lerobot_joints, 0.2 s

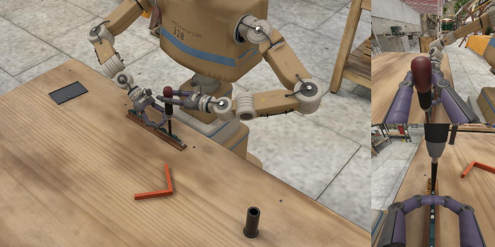R joints 63 19 -82 91 -34 2 145, 372 94 57, 0 86 -50, 100 0 0, 0, tips 0 -6 130, 0 4 130. L joints 55 68 -70 122 -12 27 156, 356 116 220, 14 -98 -12, -99 -14 2, 15, tips 0 -6 151, 0 -38 157. Torso joints 419. Base. Camera 1220 992 1178, -55 -50 -67, -67 74 -1
{"right_j1.pos": 62.8, "right_j2.pos": 18.9, "right_j3.pos": -82.0, "right_j4.pos": 90.7, "right_j5.pos": -33.9, "right_j6.pos": 2.3, "right_j7.pos": 145.5, "right_grip.pos": 0, "right_thumb_x.pos": 0.0, "right_thumb_y.pos": -6.4, "right_thumb_z.pos": 129.5, "right_index_x.pos": 0.0, "right_index_y.pos": 3.5, "right_index_z.pos": 129.9, "left_j1.pos": 55.4, "left_j2.pos": 68.2, "left_j3.pos": -70.0, "left_j4.pos": 121.9, "left_j5.pos": -12.5, "left_j6.pos": 27.0, "left_j7.pos": 155.9, "left_grip.pos": 12, "left_thumb_x.pos": 0.0, "left_thumb_y.pos": -6.4, "left_thumb_z.pos": 150.9, "left_index_x.pos": 0.0, "left_index_y.pos": -37.7, "left_index_z.pos": 156.8, "t1.pos": 419.2, "forward.pos": 0.0, "left.pos": 0.0, "turn_left.pos": 0.0}

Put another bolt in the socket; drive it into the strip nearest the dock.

{"right_j1.pos": 62.8, "right_j2.pos": 18.9, "right_j3.pos": -82.0, "right_j4.pos": 90.7, "right_j5.pos": -34.0, "right_j6.pos": 2.3, "right_j7.pos": 145.5, "right_grip.pos": 0, "right_thumb_x.pos": 0.0, "right_thumb_y.pos": -3.9, "right_thumb_z.pos": 128.2, "right_index_x.pos": 0.0, "right_index_y.pos": -0.5, "right_index_z.pos": 127.5, "left_j1.pos": 55.2, "left_j2.pos": 68.2, "left_j3.pos": -70.1, "left_j4.pos": 121.7, "left_j5.pos": -12.5, "left_j6.pos": 27.0, "left_j7.pos": 155.9, "left_grip.pos": 0, "left_thumb_x.pos": 3.0, "left_thumb_y.pos": -58.4, "left_thumb_z.pos": 107.9, "left_index_x.pos": -3.0, "left_index_y.pos": 26.3, "left_index_z.pos": 139.9, "t1.pos": 419.1, "forward.pos": 0.1, "left.pos": 0.0, "turn_left.pos": 0.0}
